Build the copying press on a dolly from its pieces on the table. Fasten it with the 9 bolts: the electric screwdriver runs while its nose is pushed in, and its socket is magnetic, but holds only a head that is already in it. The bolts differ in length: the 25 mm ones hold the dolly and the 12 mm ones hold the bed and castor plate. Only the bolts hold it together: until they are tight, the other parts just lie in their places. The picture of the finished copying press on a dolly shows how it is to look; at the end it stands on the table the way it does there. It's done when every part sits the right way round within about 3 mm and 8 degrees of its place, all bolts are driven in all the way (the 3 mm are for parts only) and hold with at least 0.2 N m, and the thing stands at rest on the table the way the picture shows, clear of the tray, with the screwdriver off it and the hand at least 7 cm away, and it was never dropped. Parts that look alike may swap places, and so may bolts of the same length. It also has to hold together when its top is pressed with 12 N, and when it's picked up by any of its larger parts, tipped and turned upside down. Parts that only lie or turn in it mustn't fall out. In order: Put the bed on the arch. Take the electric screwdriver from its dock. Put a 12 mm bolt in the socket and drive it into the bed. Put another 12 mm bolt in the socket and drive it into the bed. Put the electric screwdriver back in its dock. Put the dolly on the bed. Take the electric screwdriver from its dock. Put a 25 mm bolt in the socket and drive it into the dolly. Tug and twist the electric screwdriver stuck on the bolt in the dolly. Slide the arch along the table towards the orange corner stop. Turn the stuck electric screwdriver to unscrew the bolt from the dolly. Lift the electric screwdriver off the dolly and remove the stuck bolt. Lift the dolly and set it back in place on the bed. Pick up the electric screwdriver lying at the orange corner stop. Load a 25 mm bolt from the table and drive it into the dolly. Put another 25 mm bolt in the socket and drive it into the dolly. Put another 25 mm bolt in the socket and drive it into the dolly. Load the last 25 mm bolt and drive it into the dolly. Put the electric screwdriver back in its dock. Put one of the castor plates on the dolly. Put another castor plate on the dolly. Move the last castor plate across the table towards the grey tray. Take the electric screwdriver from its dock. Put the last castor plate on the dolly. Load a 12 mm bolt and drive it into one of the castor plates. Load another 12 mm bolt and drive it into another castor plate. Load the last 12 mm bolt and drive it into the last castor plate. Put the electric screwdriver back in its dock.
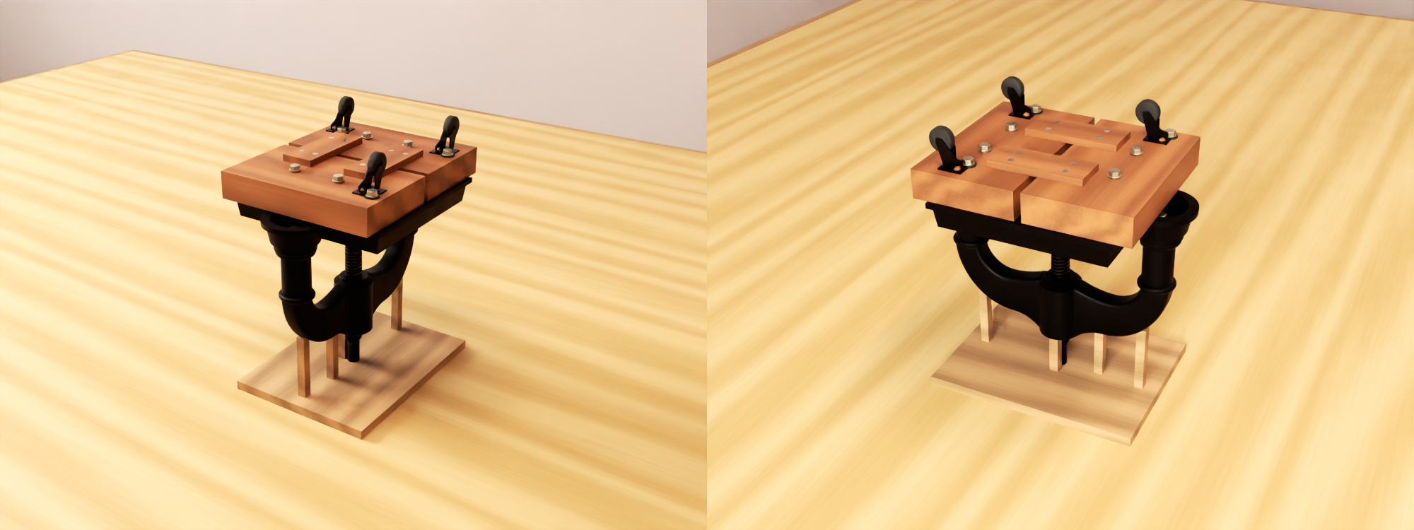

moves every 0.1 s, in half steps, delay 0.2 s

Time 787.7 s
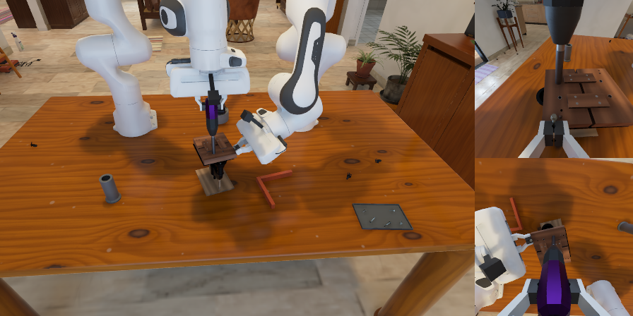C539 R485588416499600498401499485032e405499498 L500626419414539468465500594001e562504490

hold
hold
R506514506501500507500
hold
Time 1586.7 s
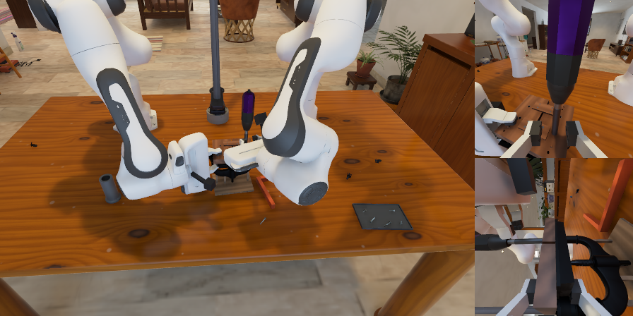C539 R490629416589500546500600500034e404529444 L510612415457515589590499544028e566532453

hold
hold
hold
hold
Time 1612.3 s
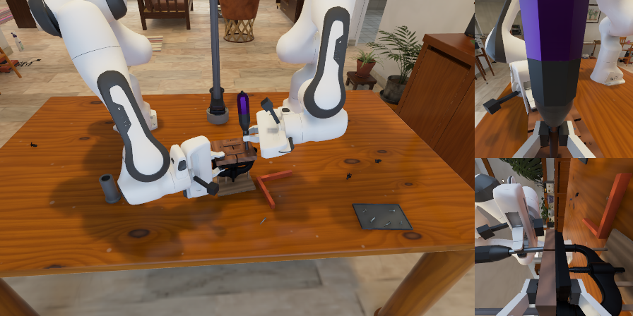C539 R492629412589500547500600500033e405531442 L506612421401515493493499600011e569504488

L494498500501464501500
L494500500501464501500
L496500501500468500500
L497500503500474500500
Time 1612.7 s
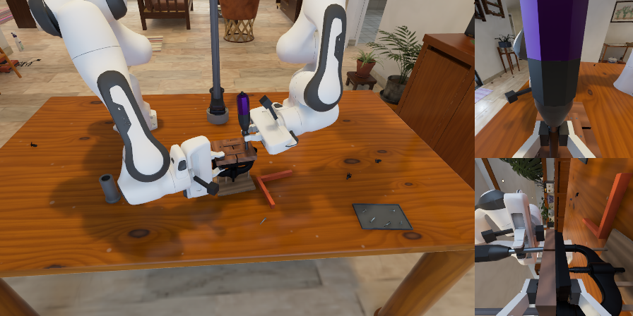C539 R492629412588500547500600500034e405531442 L506612420406514470469500595011e567502493

L496500501501482501500
L496500501503492503500
hold
hold
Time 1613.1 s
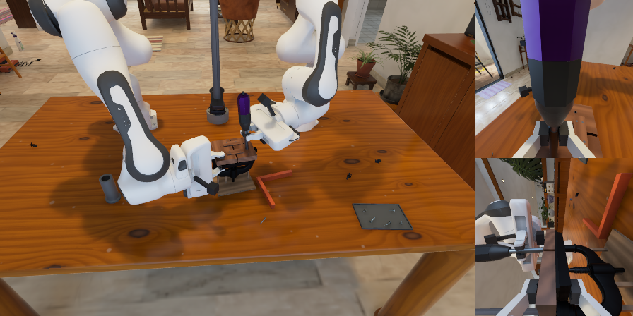C539 R492629412589500546500600500033e405531442 L507612420413515454453500588011e565500499

hold
hold
hold
hold
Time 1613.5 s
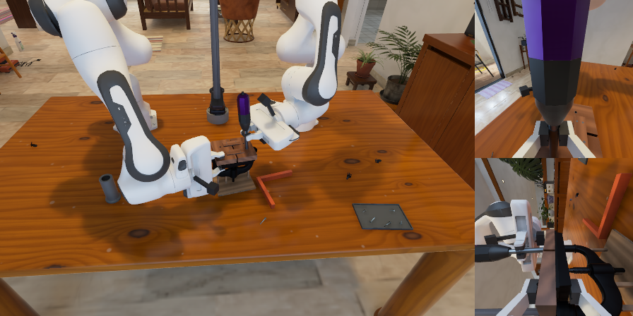C539 R492629412589500546500600500034e405531442 L507612420413515454453500588011e565500499

hold
hold
hold
hold
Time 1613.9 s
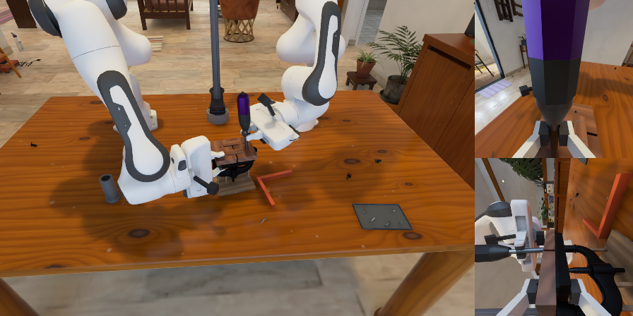C539 R492629412589500546500600500034e405531442 L507612420413515454453499588011e565500499

hold
hold
hold
hold
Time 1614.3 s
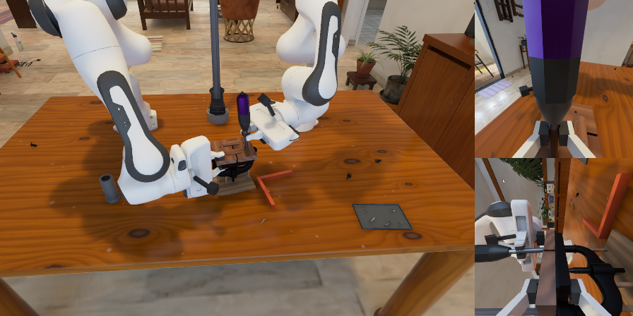C539 R492629412589500546500600500034e405531442 L507612420413515454453499588011e565500499

L494500500
hold
hold
hold
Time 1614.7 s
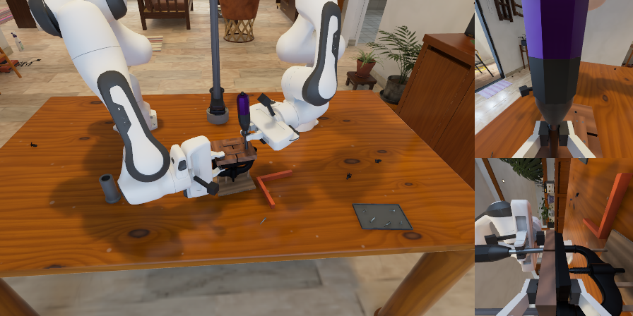C539 R492629412589500546500600500034e405531442 L507612420413515454453499588011e565500499

hold
hold
hold
hold
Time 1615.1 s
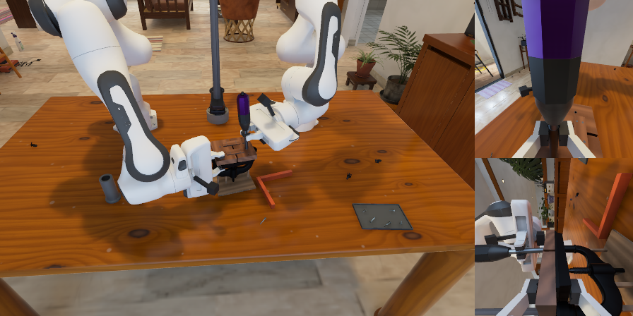C539 R492629412589500546500600500034e405531442 L507613420413515454453499588011e565500499

hold
hold
hold
hold
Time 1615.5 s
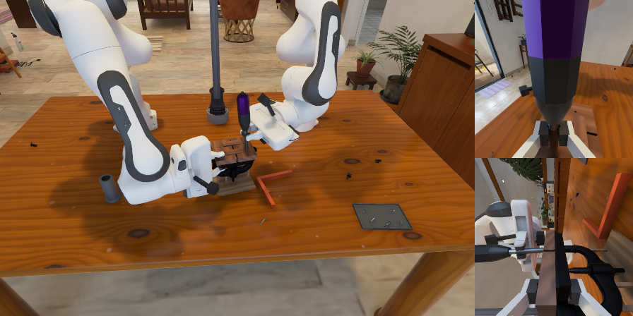C539 R492629412589500546500600500034e405531442 L507612420413515454453499588011e565500499

hold
hold
hold
hold
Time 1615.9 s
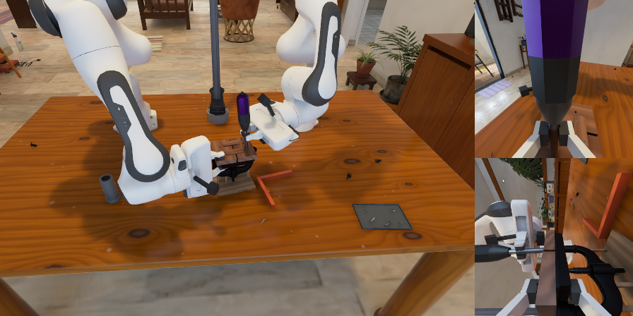C539 R492629412589500546500600500034e405531442 L507612420412515454454499589010e565500499

hold
hold
hold
hold
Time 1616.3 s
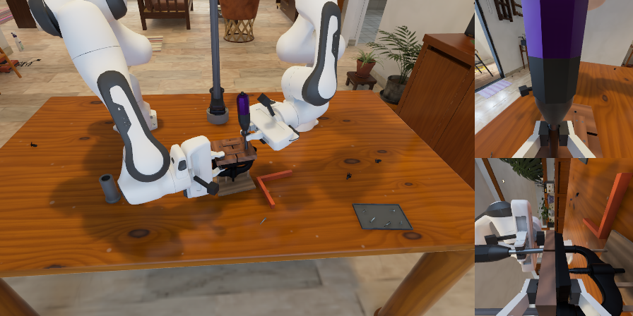C539 R492629412589500546500600500033e405531442 L507613421413515454453499588011e565500499

hold
hold
hold
hold
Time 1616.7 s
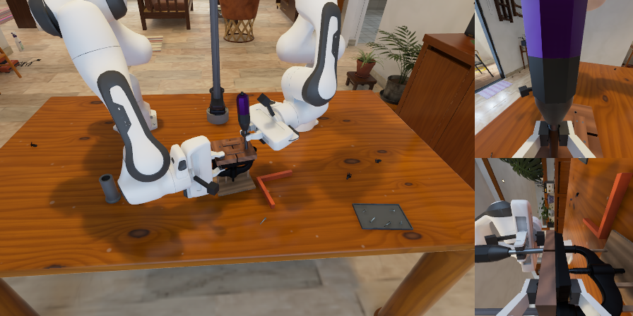C539 R492629412589500546500600500033e405531442 L506613420413515454453499588011e565500499

R499500499500500500514 L493498499499500501519
R499500499500500500510
hold
hold
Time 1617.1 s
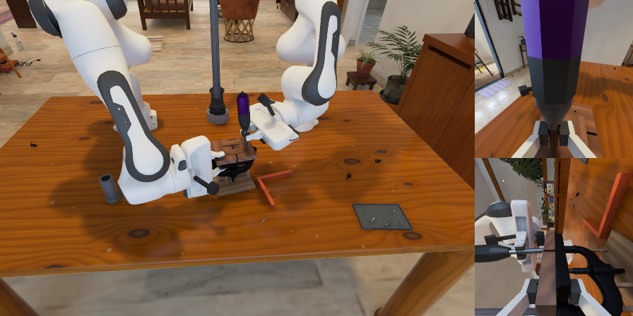C539 R492629412589500546500600500034e405531442 L506612421413515454453499588019e565500499

L503500500
hold
hold
hold
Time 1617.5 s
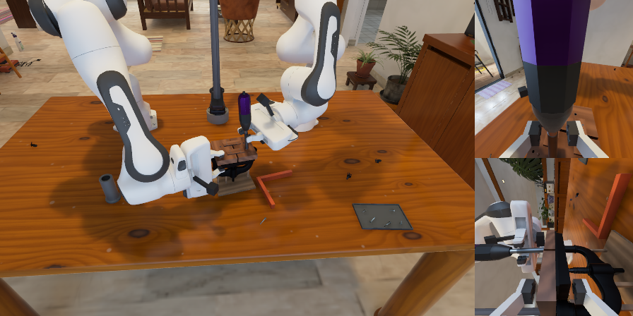C539 R492629412589500546500600500043e405531442 L506612420413515454453499588030e565500499

L500500500500502500500
R503500500 L499500501500510500500
R507500499 L499500501500522500500
R508498497 L499500501501538501500
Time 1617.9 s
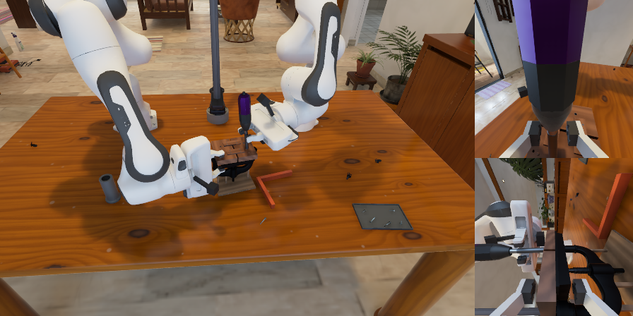C539 R492629412589500546500600500043e405531442 L506612420411515457456499590030e565500498

R508498497 L499500501501550501500
R506500497 L499500504503554500500
R501500499500500500460 L500500506503554500500
R500500500500502500460 L501500504501554499500
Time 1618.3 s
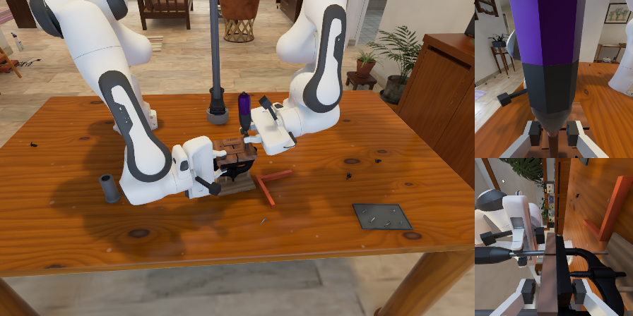C539 R494629411589500546500600500043e405531442 L506612421403514483482498598030e568502492

R500500500500500500460 L501500504501554499500
R500498500500500500466 L499498504503554500500
L501500504503554500500
L501500504503554500500
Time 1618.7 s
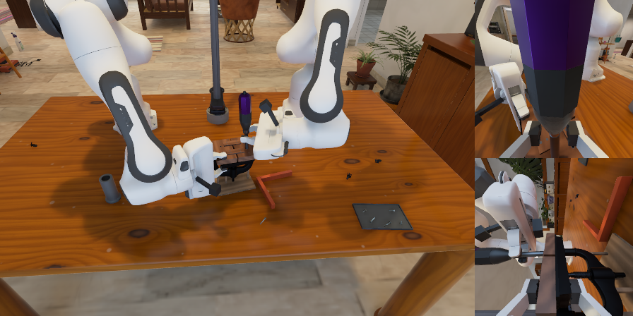C539 R494629411589500546500600500034e405532442 L506612422404515522522497597030e570507481

L500500506503554500500
L499500504503554500500
L501500501503554500500
L503500503506554500500
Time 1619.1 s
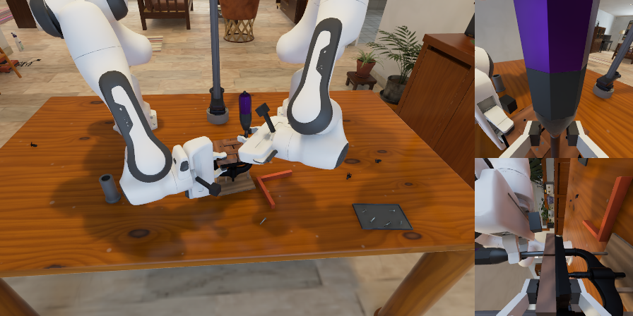C539 R494629411589500546500600500033e405532442 L506612423420515559559494581030e571514470

L503500503506552500500
L500500503503542500500
L499498501503530500500
L499498501501516501500
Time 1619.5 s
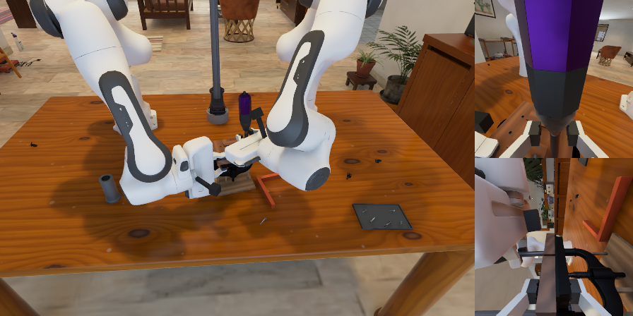C539 R494629411589500546500600500033e405532442 L507612424451513586586491550030e567526457

L500500500501506501470
hold
hold
hold
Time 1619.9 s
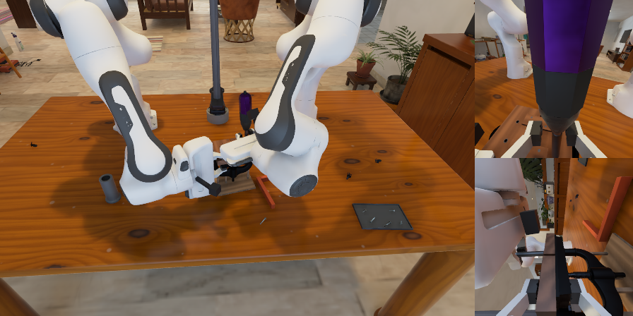C539 R494629411589500546500600500034e405531442 L507612424458512590590491543020e566528456

hold
L497500500499492501500
L496500499499484501500
L497500497499474501500
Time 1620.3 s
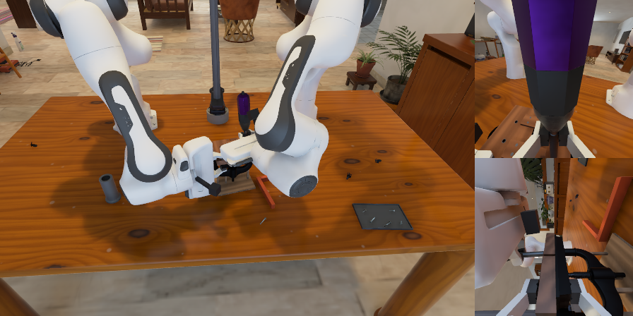C539 R494629411589500546500600500034e405531442 L507612424457512590589491544010e566528455

R501498501 L496500496499466501500
L494500497499464501500
L494500497497462500500
L496500496499464501500
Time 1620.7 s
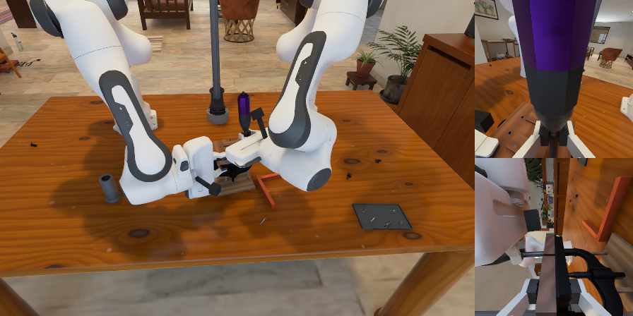C539 R494629411589500546499600500034e405531442 L507612423441512580580490560010e569524459

L496500496499464501500
L496500496499464501500
L496500496499462501500
L497500497500464500500
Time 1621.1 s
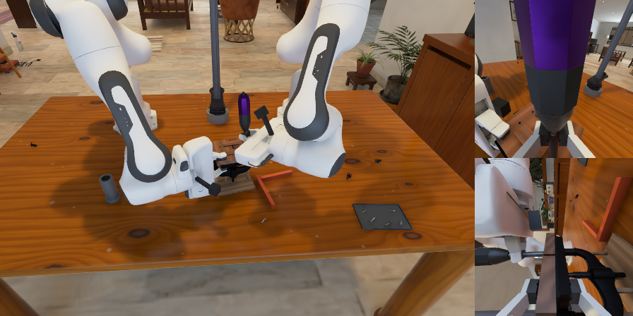C539 R494629411589500546500600500034e405531442 L506612422419512558557491582010e571516467

L497502497500466500500
L497502497497464500500
L499500496500464500500
L499500496500464500500
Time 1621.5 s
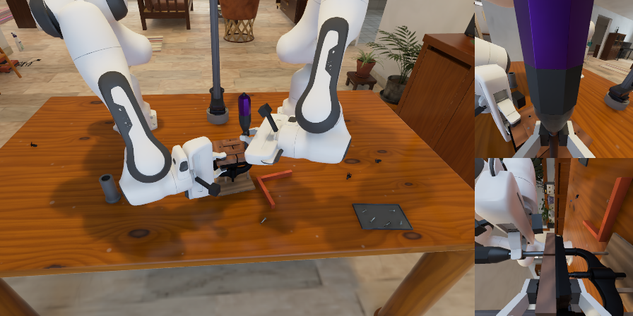C539 R493629411589500546500600500034e405532442 L506612422408512538537491593010e572512473

L497502497500466500500
L497500497500464500500
L499500499500464500500
L499500499500464500500
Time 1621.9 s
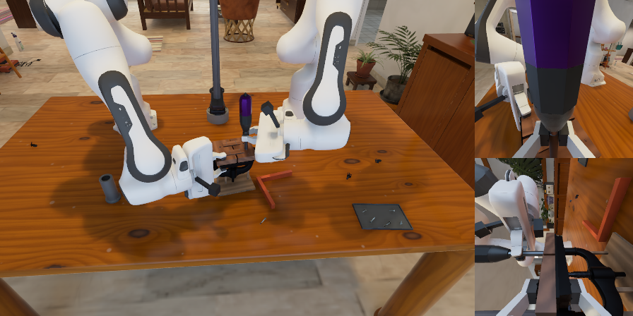C539 R493629411589500546500600500034e405531442 L506612421401512511510491599010e571508480

L499500499500466500500
L499500499501466499500
L497500497501464499500
L499500499501466501500
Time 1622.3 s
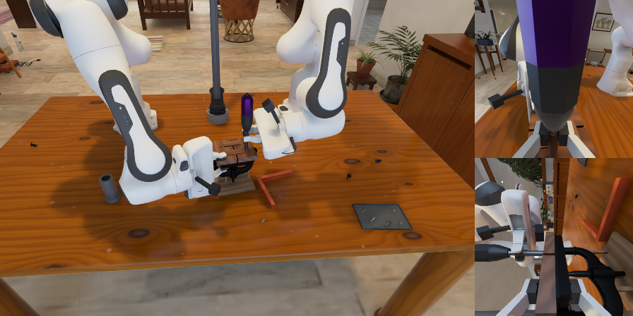C539 R493629411589501546500600500034e405531442 L506612420402512485484492598010e569504487

L499500499500466500500
L497500500500472500500
L497500503503482500500
hold
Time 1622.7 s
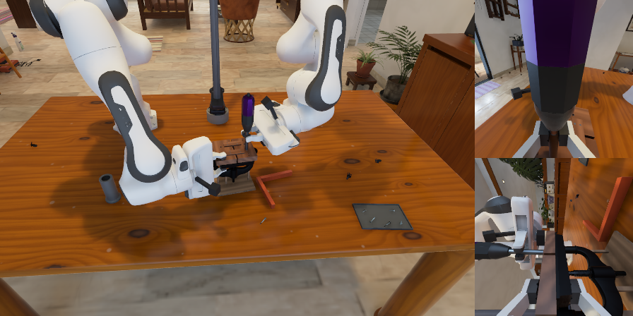C539 R493629411589500546500600500033e405532442 L507612419409512460459492591010e567501495

hold
hold
hold
hold
